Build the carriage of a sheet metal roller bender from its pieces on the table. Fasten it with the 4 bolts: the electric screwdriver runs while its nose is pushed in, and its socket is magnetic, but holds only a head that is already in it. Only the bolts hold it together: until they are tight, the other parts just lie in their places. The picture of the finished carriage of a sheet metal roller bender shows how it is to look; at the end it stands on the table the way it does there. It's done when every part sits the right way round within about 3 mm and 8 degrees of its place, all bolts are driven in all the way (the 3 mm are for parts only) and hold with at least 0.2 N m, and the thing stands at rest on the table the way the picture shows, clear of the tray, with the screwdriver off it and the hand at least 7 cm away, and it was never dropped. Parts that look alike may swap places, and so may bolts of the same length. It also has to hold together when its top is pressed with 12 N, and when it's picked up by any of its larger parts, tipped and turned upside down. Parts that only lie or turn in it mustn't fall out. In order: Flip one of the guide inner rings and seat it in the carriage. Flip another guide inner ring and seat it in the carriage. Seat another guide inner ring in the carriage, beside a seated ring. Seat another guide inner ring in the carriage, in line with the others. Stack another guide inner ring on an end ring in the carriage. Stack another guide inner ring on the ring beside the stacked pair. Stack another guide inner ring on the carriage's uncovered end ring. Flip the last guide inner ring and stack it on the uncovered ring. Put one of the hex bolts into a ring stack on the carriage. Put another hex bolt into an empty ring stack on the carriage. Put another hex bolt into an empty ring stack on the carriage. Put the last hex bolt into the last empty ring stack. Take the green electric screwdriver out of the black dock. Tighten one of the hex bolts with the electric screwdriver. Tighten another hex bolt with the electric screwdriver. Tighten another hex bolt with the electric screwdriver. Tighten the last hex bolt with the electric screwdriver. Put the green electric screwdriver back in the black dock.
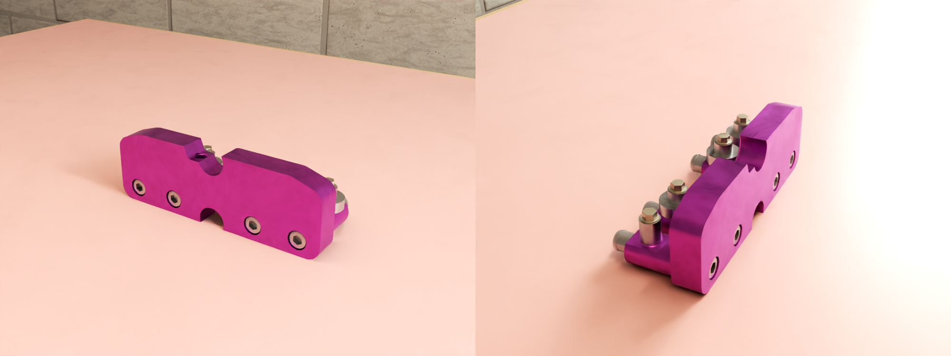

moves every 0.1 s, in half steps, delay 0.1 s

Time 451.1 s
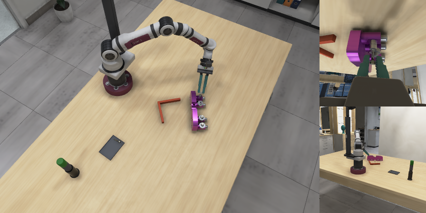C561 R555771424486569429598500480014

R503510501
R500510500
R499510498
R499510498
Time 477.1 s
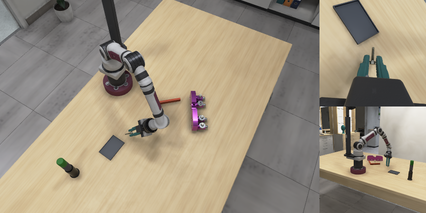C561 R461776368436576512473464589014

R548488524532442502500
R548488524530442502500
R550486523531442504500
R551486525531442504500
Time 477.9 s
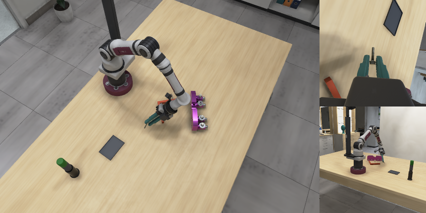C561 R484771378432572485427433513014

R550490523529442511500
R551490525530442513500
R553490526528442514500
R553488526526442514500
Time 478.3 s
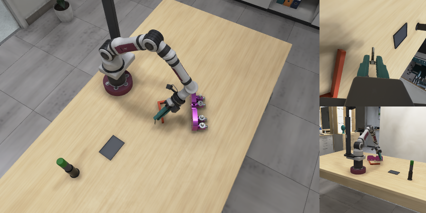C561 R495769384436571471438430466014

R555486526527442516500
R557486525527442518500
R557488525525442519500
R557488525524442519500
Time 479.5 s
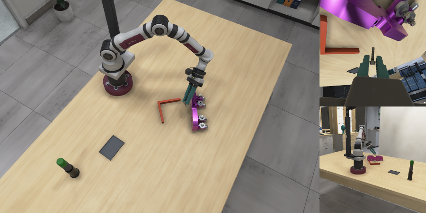C561 R533760403465570437560465428014

R568486532512442530500
R568486532510440530500
R560504528507446527500
R551530525503458522500
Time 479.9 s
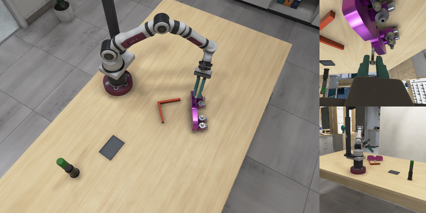C561 R547757410479570431591489460014

R533544516503474514500
R515544506501488504500
R504532499
R499514498
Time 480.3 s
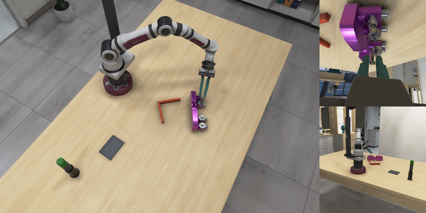C561 R555764413485569429598500480014

hold
hold
hold
hold
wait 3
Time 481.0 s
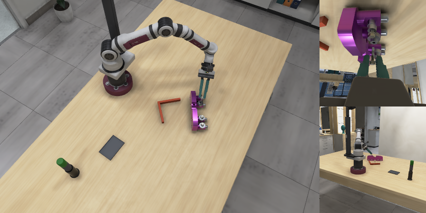C561 R555766413486569429598500480014

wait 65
R500502500
R500508500
R500512500
R499510498
R499506498
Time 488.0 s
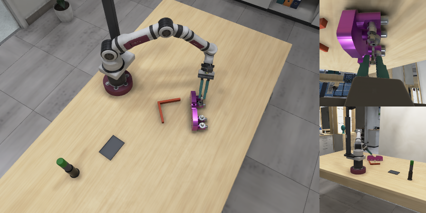C561 R555768413486569429598500480014

R500506500
R500506500
R500504500
R500504500
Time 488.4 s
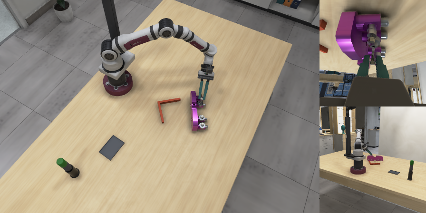C561 R555769413486569429598500480014

R500504500
R502504499
hold
hold
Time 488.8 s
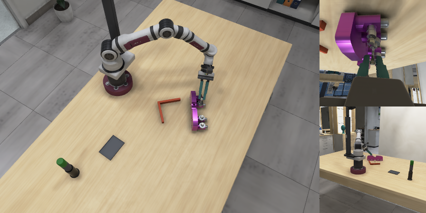C561 R555770413486569429598500480014

hold
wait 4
R498504501
R498508501
R500510500
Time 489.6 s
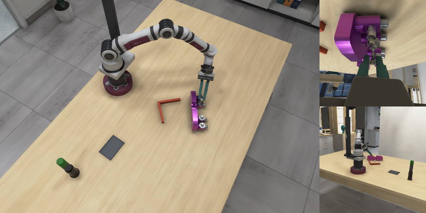C561 R555770413486569429598500480014

R500512500
R500512500
R500510500
R500508500
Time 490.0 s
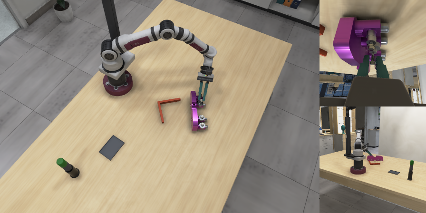C561 R555773413486569429598500480014

R500508500
R503508501
R503506501
R500504500
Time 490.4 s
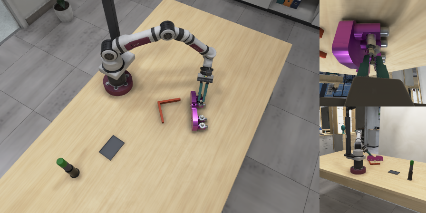C561 R555774413486569429598500480014

R500502500500500500514
R500500500500500500507
R500500500
hold
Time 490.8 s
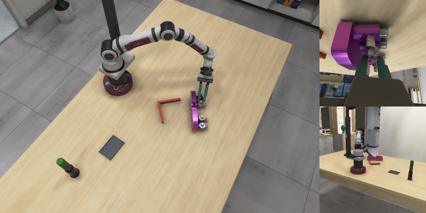C561 R555775413486569429598500480022

hold
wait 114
R499500498
hold
R499500496
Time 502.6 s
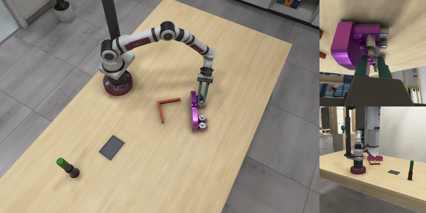C561 R555775413486569429598500480021

R499500496500500500494
hold
hold
hold
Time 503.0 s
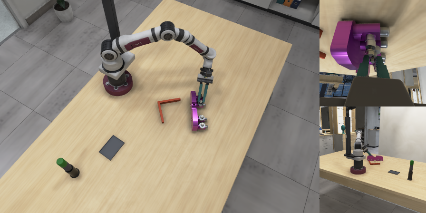C561 R555775412486569429598500480015

R500500500500500500506
hold
hold
hold
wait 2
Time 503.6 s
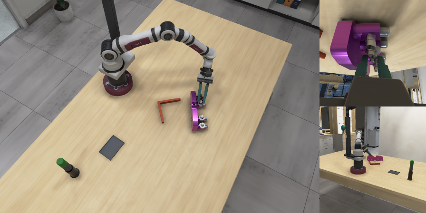C561 R555775412486569429598500480021

hold
hold
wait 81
R501496502
R500486506
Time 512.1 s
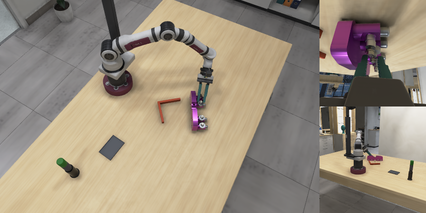C561 R555775412486569429598500480021

R503472508
R503456503
R487448494503504501504
R456448477506514504500
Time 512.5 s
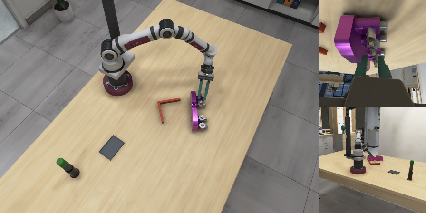C561 R555769413486569429598499480021

R430456463510524505500
R416468453511530502500
R410478448511534502500
R408482447511538502500
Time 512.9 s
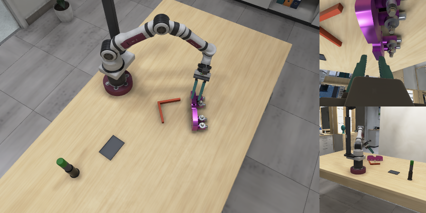C561 R542760406475573437594503466025

R409484449511540501505
R409484449510542499500
R409484451511542496500
R412484452511544494500
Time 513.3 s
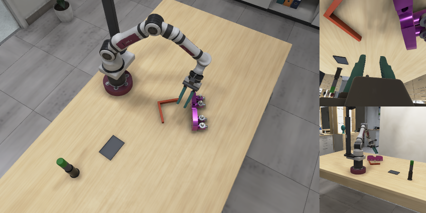C561 R523756395460579453581506442030

R412484452508546493500
R410482453508548491500
R407482451505548490503
R407482449505550490500
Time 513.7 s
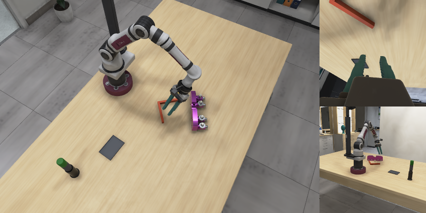C561 R504752384454585474558507419030

R409482451504550488504
R415480449502552487500
R417482448500552487500
R416484451497550486500
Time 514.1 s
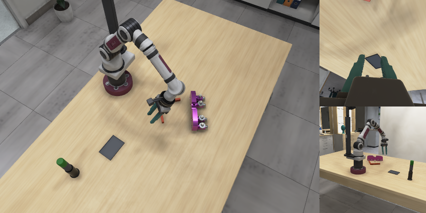C561 R485748373457590494524505403034

R416484453495550485504
R417486454495550485500
R414488453495550485500
R414486451493550486500
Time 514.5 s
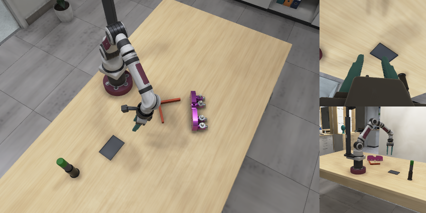C561 R467745363469595507487503401038

R414484451491548486503
R413484449489546487500
R413484449487546486500
R413482449485544486500
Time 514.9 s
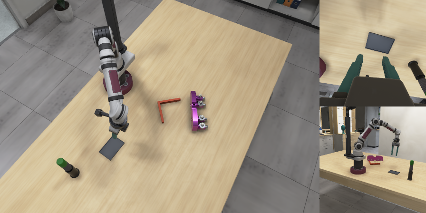C561 R448741352484598510453502412041

R412482448485542488504
R410482448485540488500
R408482447483538489500
R408484447482536489500
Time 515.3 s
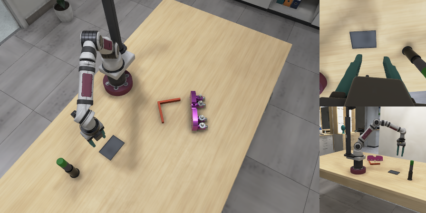C561 R430737341498600503428501431045

R410482446480536490503
R412480446480534490500
R412482448480530490500
R413484449478528491500
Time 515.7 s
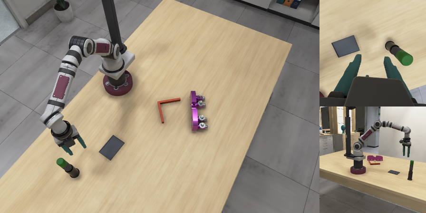C561 R410733329506599490412500452048

R424492456481524494500
R450508471486516496500
R474516486491508499506
R490512495
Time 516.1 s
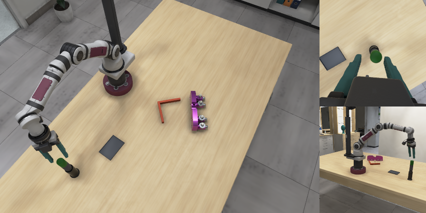C561 R395731320509597476406501467048

hold
R499500498501500502497
hold
hold
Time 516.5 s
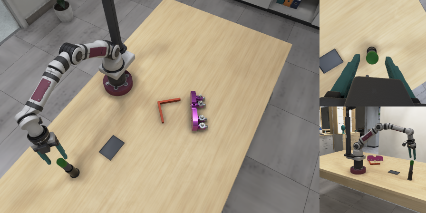C561 R394733320508596475405500468054

hold
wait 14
R500508500500500500503
R498524501
R499544503500500500496
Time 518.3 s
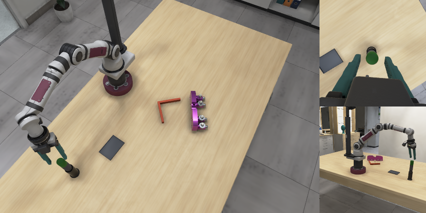C561 R394733320508597475405500468051

R501558502
R500566500
R500570500
R501566502
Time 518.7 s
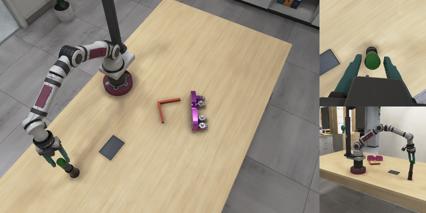C561 R394745320508597475405500468047

R500550500
R500534500
R500522500
R502512499
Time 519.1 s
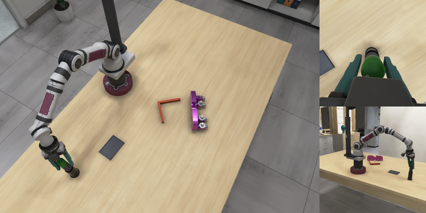C561 R394757320508597475405500468047

R502504499
hold
R500500500
R500500500500500500460
R500500500500500500460
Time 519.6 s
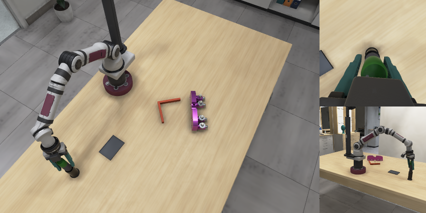C561 R394758320508597475405500468047

R500500500500500500460
R500500500500500500462
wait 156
R500496500
R498480501
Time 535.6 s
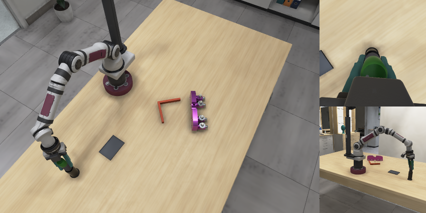C561 R394758320508597475405500468032

R498458501
R500438500
R501426502
R501424502
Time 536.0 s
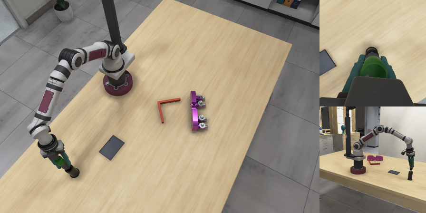C561 R394750320508597475405499468032

R504428501
R530448509
R560470520
R581486527
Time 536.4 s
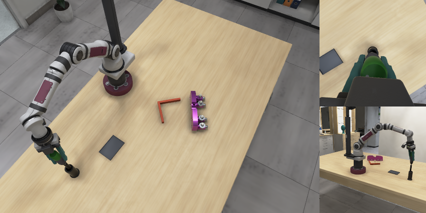C561 R397736321508597475405500468032

R596496533499500498500
R601500537
R600498538
R599498536
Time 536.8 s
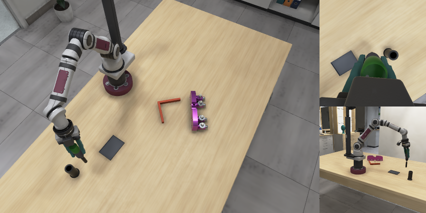C561 R417735328508596474405499469032

R600500533
R600502533
R600504533
R599502536
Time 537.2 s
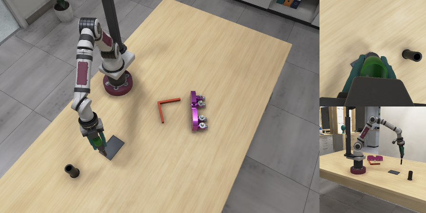C561 R438735335508596474405499469032

R598500538
R599498536
R598498534
R600498533
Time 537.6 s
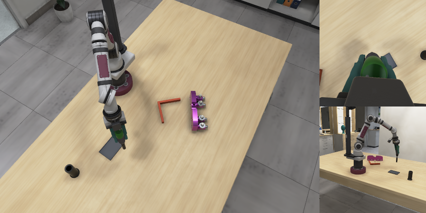C561 R459735343508596474405499469032

R602500533
R603500535
R605500534
R605498536501500497500
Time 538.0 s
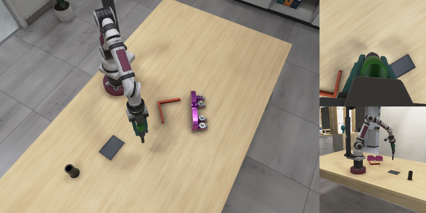C561 R481735351508596474405499469032

R603498537
R601500537
R602502539
R602502539
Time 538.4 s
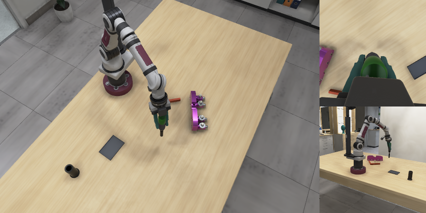C561 R504735359508596475405499469032

R603502537
R603500535
R605500534
R605500534
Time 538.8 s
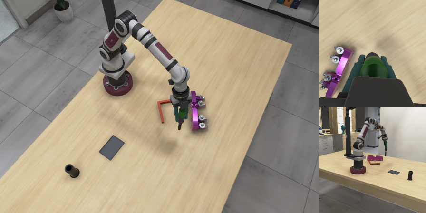C561 R526736367507596475405499469032

R602500533
R598504534
R591512532
R558524520
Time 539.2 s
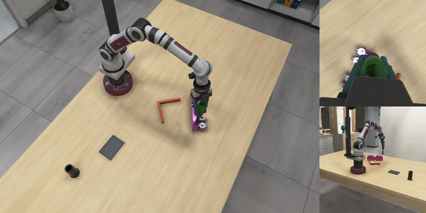C561 R547736374507597475405499469032

R521532506
R504522501
hold
hold
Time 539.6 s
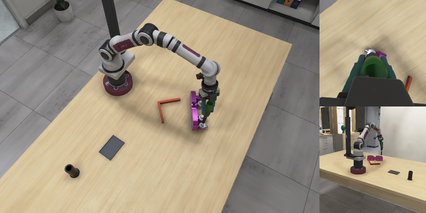C561 R555741377509596475405500468032

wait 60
R500502500
R497506499
R498508501
R498508501
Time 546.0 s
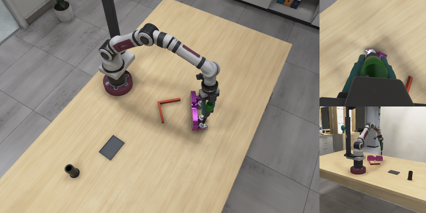C561 R555742377509596475405500469032

R499508503
R499506503
R500504500
R500502500
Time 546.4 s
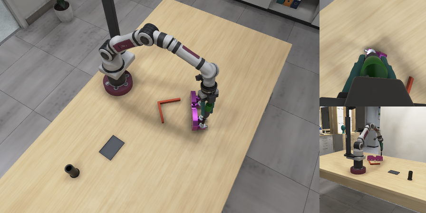C561 R554744377509596475405500468032

R500502500
R500502500
R500504500
R498504501
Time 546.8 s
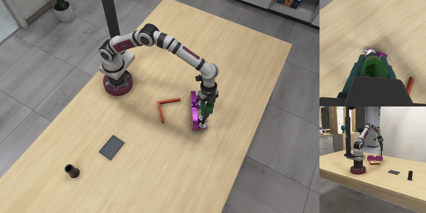C561 R554745377509596475405500468032

R498504501
hold
R501506502
R503508501
